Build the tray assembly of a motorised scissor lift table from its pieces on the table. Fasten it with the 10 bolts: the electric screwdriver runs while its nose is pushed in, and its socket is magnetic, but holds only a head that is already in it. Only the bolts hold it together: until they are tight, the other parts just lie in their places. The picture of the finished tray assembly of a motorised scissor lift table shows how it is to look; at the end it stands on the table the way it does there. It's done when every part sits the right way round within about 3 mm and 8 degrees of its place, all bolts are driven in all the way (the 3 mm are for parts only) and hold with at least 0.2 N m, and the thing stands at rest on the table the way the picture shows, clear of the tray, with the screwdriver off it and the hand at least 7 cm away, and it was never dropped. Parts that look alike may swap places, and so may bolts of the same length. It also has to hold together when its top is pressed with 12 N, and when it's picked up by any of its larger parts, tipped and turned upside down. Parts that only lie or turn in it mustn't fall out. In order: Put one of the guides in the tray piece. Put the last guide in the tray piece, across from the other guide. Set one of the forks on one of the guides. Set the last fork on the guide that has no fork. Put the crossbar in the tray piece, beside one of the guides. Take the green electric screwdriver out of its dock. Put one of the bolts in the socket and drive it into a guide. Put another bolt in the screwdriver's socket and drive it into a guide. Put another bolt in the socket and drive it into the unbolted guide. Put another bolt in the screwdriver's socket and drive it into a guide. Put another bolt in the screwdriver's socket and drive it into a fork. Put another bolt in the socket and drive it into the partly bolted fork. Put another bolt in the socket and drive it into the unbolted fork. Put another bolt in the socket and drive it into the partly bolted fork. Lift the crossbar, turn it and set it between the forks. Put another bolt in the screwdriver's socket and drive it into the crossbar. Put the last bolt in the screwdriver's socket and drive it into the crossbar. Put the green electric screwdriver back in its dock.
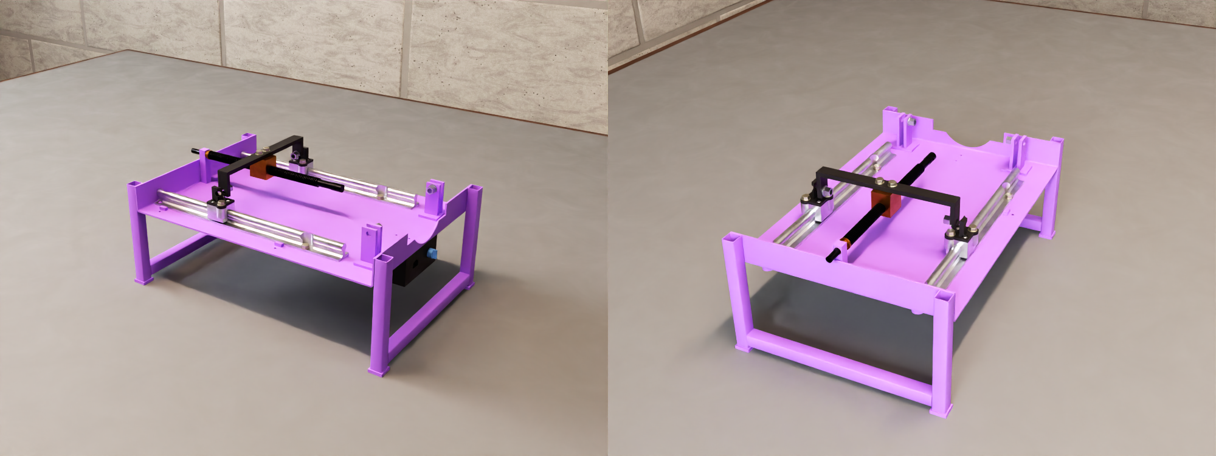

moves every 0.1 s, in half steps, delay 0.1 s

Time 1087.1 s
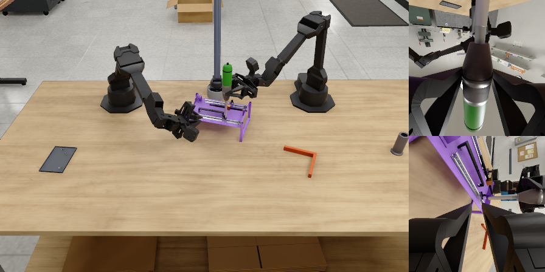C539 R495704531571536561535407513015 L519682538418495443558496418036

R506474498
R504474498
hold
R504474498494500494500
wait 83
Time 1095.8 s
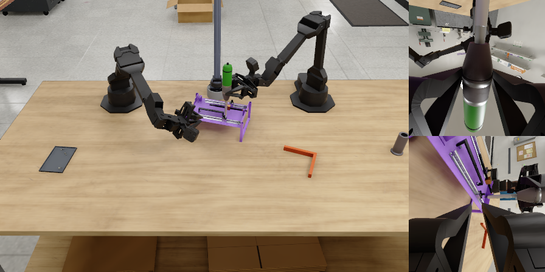C539 R495704531571535561535407513015 L519682538418495443558496418036

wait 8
L500464500
L498470500
L496476500494500506500
L496478500
hold
L496480500496502504500
L496482500498500504500
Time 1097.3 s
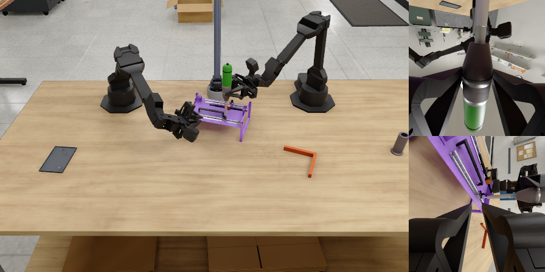C539 R495704531571535561535407513015 L519683538418495443558496418036

L496488498
L496490498498500504500
L496492498498500502500
L496488498
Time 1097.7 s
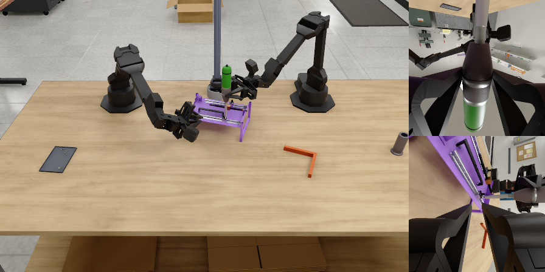C539 R495704531571535561535407513015 L519685538418496443558496418036

L496488500
L496486500498500504500
hold
hold
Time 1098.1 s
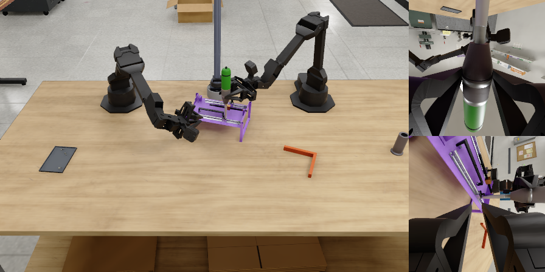C539 R495704531571535561535407513015 L519686538418497443558496418036

hold
hold
L498478500
hold
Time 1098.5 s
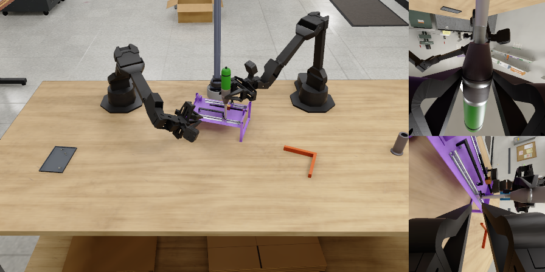C539 R495704531571535561535407513015 L519686538418498442558496418036

hold
hold
hold
hold
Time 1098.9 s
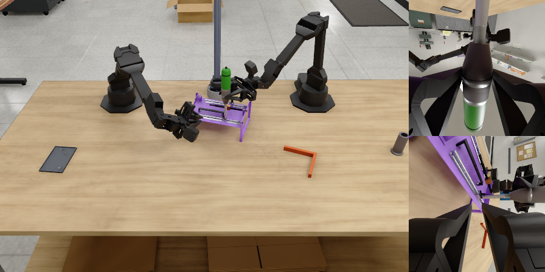C539 R495704531571535561535407513015 L519686538418498442558496418036

hold
hold
hold
hold
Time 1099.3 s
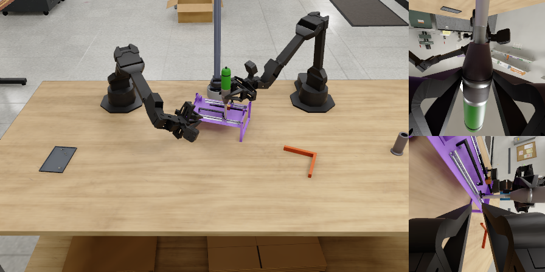C539 R495704531571535561535407513015 L519686538418498442558496418036

hold
hold
hold
hold
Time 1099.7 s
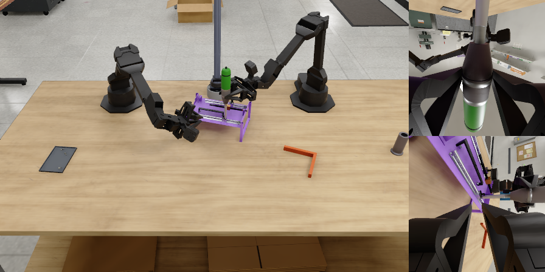C539 R495704531571535561535407513015 L519686538418498442558496418036

hold
hold
hold
hold
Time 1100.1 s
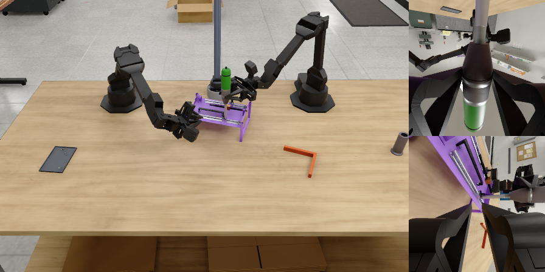C539 R495704531571535561535407513015 L519686538418498442558496418036

hold
hold
hold
hold
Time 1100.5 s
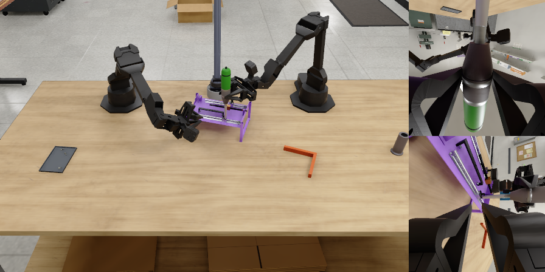C539 R495704531571535561535407513015 L519686538418498442558496418036

hold
hold
hold
hold
